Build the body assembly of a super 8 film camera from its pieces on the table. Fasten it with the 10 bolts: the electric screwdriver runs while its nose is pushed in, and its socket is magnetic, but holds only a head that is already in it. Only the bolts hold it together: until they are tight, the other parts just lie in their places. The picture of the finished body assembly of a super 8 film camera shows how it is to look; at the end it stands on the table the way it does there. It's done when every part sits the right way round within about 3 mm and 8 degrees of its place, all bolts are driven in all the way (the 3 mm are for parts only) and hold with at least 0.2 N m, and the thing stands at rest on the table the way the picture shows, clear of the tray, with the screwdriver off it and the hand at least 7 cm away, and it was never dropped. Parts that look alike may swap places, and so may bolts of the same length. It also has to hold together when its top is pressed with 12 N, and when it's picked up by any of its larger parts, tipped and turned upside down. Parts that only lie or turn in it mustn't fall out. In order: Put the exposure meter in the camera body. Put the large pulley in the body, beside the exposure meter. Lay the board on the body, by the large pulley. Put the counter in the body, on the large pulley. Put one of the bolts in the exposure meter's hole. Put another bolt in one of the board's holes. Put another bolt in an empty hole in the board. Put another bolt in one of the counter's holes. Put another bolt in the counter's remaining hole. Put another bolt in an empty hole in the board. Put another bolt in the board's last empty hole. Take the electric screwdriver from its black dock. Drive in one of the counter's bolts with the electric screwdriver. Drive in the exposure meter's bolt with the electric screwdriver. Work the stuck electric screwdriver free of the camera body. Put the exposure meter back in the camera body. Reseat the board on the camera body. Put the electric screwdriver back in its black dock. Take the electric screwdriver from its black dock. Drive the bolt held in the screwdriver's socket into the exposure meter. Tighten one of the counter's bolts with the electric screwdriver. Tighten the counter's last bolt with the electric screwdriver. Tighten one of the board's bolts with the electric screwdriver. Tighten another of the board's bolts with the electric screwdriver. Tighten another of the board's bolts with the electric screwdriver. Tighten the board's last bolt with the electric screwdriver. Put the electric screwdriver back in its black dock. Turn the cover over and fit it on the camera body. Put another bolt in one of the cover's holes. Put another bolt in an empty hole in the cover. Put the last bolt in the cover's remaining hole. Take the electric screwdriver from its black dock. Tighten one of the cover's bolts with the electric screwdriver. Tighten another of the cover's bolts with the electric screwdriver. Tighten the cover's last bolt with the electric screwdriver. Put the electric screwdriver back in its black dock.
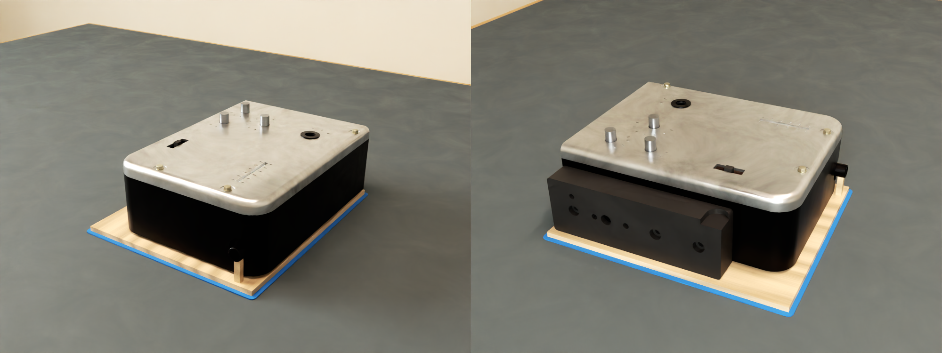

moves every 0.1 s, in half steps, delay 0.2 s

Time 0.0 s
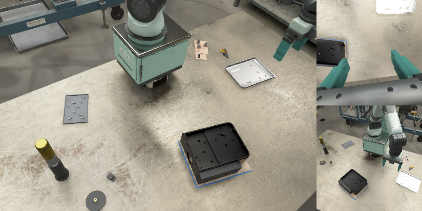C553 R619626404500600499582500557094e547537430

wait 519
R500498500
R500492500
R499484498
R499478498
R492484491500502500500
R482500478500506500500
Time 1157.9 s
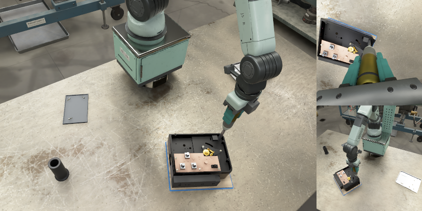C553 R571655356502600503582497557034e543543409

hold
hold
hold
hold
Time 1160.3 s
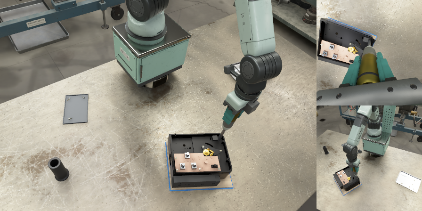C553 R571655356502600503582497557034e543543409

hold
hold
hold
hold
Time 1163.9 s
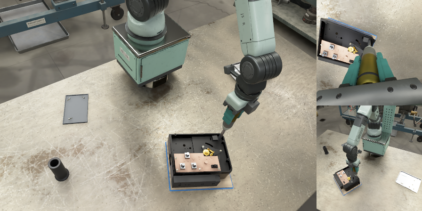C553 R571655356502600503582496557034e543543409

R503498501499500503500
R504500502498500504500
R505500504496500505500
R508500505494500506500
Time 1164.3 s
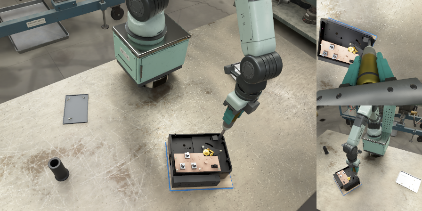C553 R571655356502600503582497557034e543543409

R508500505
R507502503496498505500
R505504504
R504510502
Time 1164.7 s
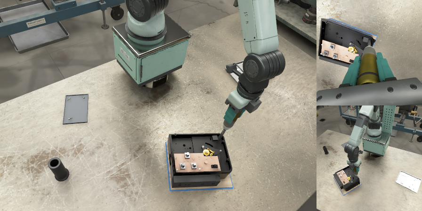C553 R572655356500600501582500557034e545543411

R504512502498500504500
R504514502
hold
R502510503
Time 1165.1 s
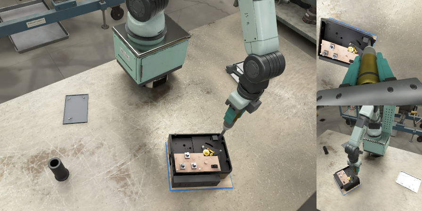C553 R572656356499600501582500558034e545544410

hold
hold
R504504502
R504498502
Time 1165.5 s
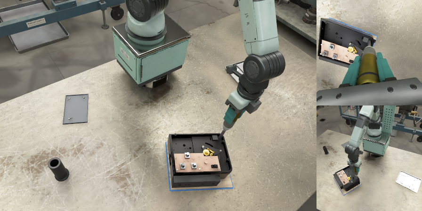C553 R572656356499600501582500557034e545544410

R504496502
hold
hold
hold
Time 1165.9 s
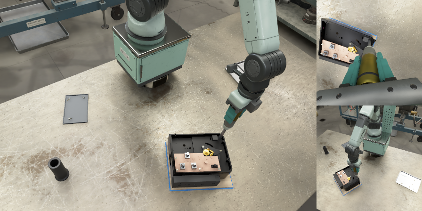C553 R572655356499600501582501557034e545543411

R504506502
R504510502
R502512503
R502512503
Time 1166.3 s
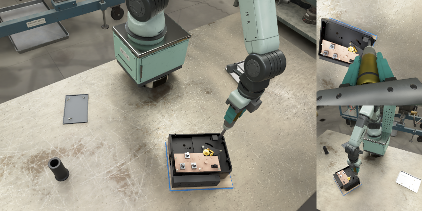C553 R572656356499600501582501557034e545544411

R504510502
hold
hold
hold
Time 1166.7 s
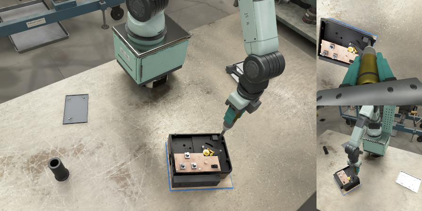C553 R572656356499600501582500557034e545544410

hold
hold
hold
hold
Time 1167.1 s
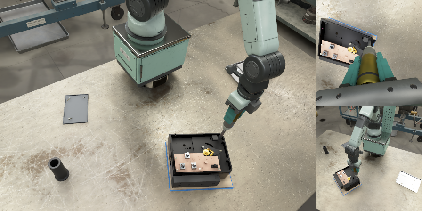C553 R572656356499600501582500557034e545544410

hold
hold
hold
hold
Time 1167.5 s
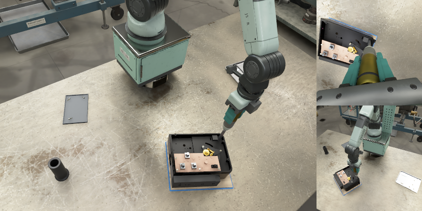C553 R572656356499600501582500557034e545544410

hold
hold
hold
hold
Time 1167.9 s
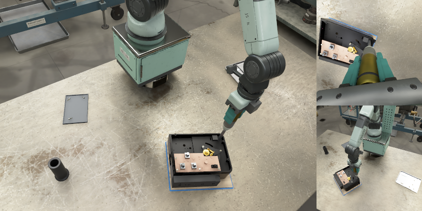C553 R572656356499600501582500557034e545544410

hold
hold
hold
hold
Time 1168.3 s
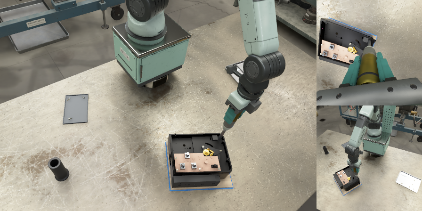C553 R572656356499600501582500557034e545544410

hold
hold
R503508505497500502500
R500506504
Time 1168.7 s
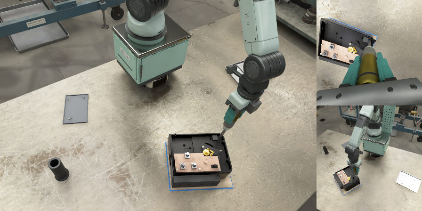C553 R572656356499600501582500557034e545544410

R499502506496500500500
R499500506494498499500
R499498506
R499498506496498500500
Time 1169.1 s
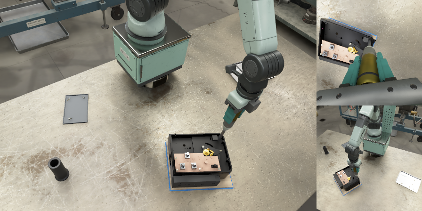C553 R572656357500600500583500556034e544543411

R500502504496500500500
R500508504
R502512503
R502512503
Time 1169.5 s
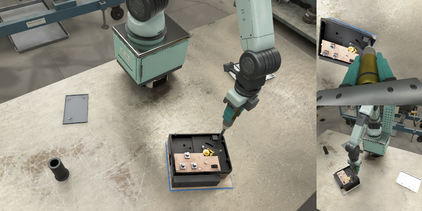C553 R571655357502600499582499557034e543542412

R502512503
hold
hold
hold
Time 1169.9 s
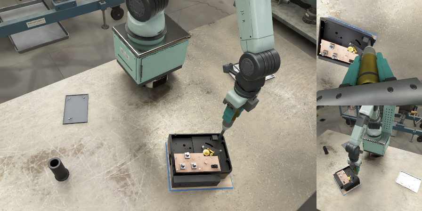C553 R571656357501600499581500558034e543542411

R502506503
R502498503
R502494503
hold
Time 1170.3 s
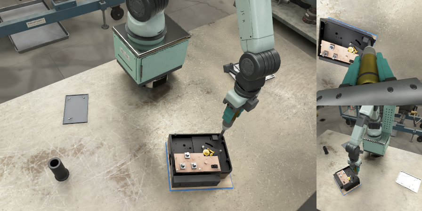C553 R571656357501600498582500557034e543542412

R501500502
hold
R502502503
R502508503
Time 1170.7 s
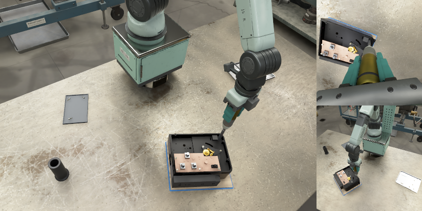C553 R571655357502600499582500557034e543542412

R502512503
R502512503
R502512503
hold
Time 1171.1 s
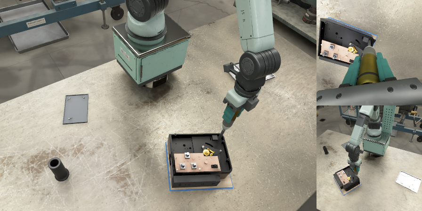C553 R571656357501600498582500558034e543542411

hold
hold
hold
hold
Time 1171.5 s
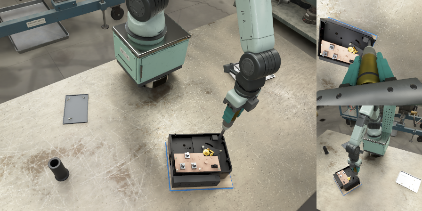C553 R571656357501600498582500557034e543542411

hold
hold
hold
hold
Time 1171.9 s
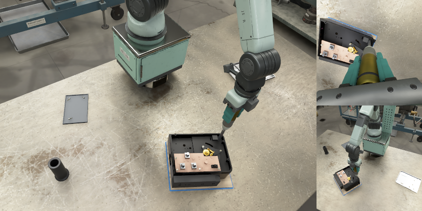C553 R571656357501600499582500557034e543542411

hold
hold
hold
hold
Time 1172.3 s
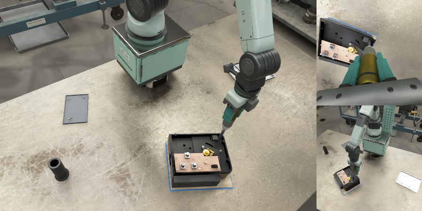C553 R571656357501600499582500557034e543542411

hold
hold
hold
hold
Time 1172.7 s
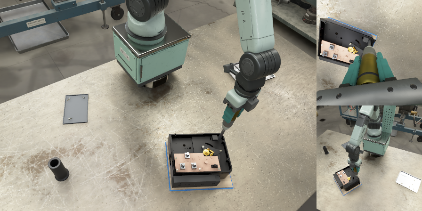C553 R571656357501600499582500557034e543542411

hold
hold
hold
hold
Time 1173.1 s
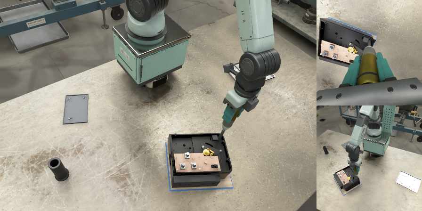C553 R571656357501600499582500557034e543542411

hold
R499506503497500499500
R497504502499500498500
R496500500501498497500
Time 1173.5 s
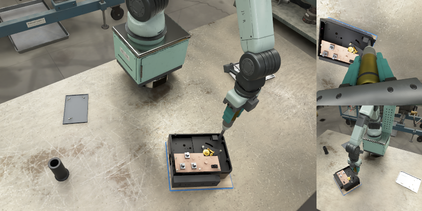C553 R571656357501600499582500557034e543542411

R496498500
R496500500499500498500
R496502500499500498500
R498506501
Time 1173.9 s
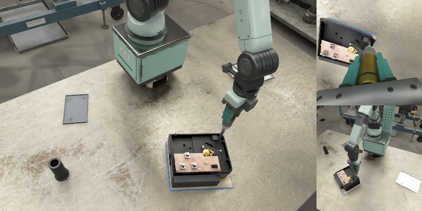C553 R570655357503600499582498557034e542541411

R498510501
R499512503
R499512503
hold
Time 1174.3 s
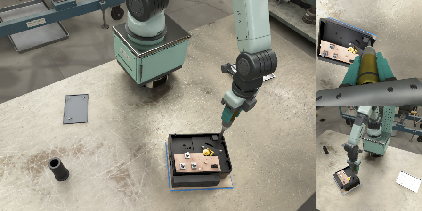C553 R570656357504600500582497558034e541542410

hold
R498510501
R498508501
R498502501
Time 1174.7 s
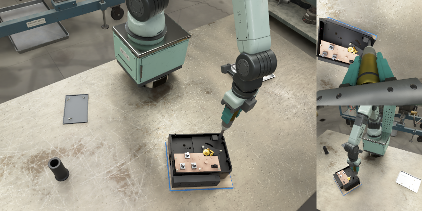C553 R570656357504600499582497557034e542542410

R498494501
R498496501
hold
hold
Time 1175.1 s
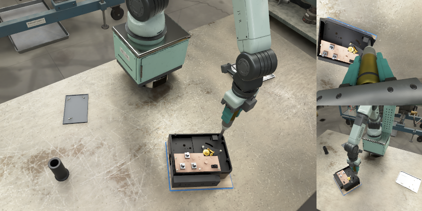C553 R570655357504600500582497557034e541541410

hold
R498506501
R498510501
R498512501
